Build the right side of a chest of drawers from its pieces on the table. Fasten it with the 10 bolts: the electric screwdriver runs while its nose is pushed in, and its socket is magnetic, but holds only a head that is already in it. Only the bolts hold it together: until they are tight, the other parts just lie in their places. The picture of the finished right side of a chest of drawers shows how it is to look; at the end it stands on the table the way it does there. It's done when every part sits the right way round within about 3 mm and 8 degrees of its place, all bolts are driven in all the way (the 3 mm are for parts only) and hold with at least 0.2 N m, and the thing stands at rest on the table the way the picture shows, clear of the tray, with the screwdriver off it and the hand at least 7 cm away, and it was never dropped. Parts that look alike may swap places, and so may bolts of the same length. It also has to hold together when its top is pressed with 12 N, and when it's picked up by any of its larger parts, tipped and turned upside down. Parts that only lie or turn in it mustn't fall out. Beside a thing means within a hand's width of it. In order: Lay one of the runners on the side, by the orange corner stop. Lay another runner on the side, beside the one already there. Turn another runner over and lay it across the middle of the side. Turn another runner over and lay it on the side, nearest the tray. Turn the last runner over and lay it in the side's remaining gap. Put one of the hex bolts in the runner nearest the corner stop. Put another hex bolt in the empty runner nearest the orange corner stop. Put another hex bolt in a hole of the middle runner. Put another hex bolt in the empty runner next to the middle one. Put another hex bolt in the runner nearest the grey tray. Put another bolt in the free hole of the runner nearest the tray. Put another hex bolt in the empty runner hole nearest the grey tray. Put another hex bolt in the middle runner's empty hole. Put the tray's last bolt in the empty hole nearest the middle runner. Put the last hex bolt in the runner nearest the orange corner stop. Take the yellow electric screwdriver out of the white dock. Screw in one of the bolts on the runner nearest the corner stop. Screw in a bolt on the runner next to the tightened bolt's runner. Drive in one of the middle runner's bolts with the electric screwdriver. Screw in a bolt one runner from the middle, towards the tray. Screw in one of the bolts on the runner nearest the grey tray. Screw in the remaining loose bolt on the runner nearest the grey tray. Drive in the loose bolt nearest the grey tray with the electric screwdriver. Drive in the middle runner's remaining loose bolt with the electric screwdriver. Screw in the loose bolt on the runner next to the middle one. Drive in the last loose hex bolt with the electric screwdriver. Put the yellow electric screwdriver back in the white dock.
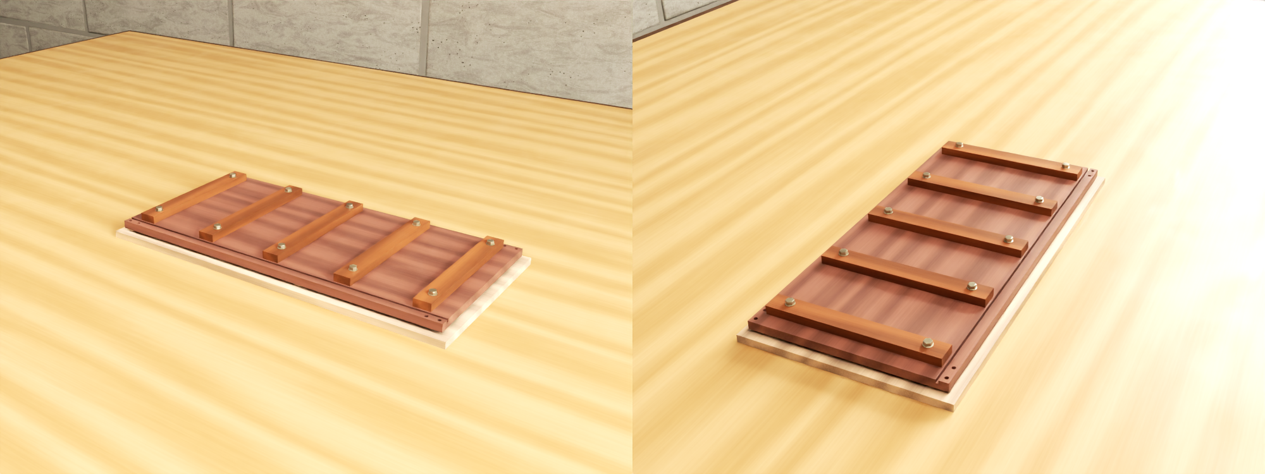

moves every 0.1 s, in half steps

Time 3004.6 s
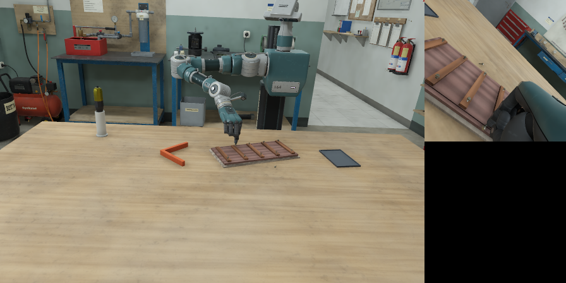C522 R527620550507598480537479409000t521544581i517548625m506544574r490540566l478539559e465564646

R500506504
R502504504
R502500506
R503500510
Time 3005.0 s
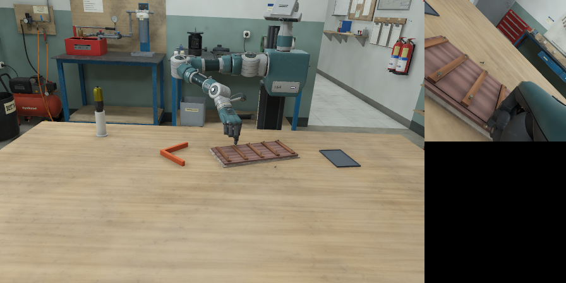C522 R527621551507598480537479409000t521544581i518548624m506544574r490540566l478539559e465564647

R503500512
R505502514
R505502514
R505502514
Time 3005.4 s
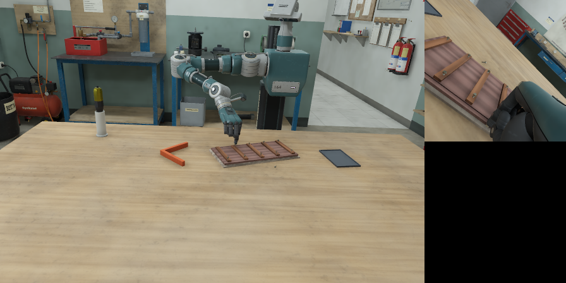C522 R527621553507598480537479409000t521544581i518548624m506544574r490540566l478539559e464564648

R505502514
R505500514
R505500514
R503498512
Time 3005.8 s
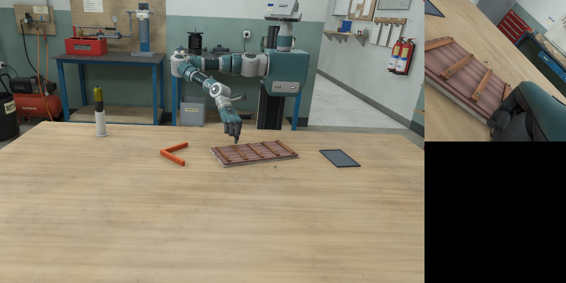C522 R527622555507598480537479410000t521544581i518548624m506544574r490540566l478539559e464563650

R503494512
R501486508
R494474498
R483468489
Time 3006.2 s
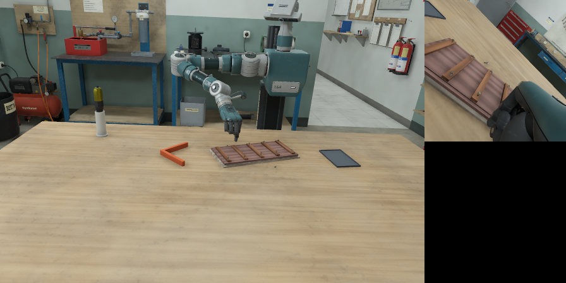C522 R527619556507598480537479410000t521544581i518548624m506544574r490540566l478539559e464562652

R477468482
R481476483
R491484491
R500494498
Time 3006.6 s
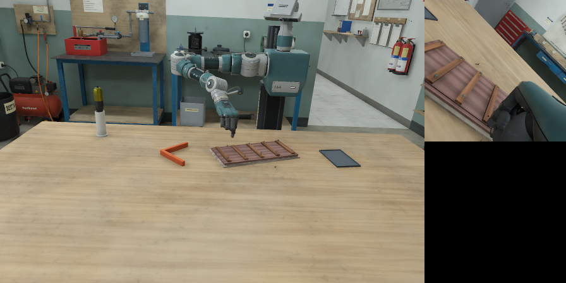C522 R523615553507598480537479409000t521544581i518548624m506544574r490540566l478539559e464562652

hold
hold
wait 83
R500502502
R492512507
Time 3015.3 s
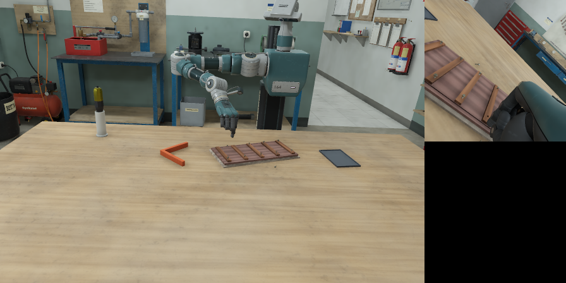C522 R523615553507598480537479410000t521544581i518548624m506544574r490540566l478539559e464562652

R483524509
R481532509
R484534507
R492530505
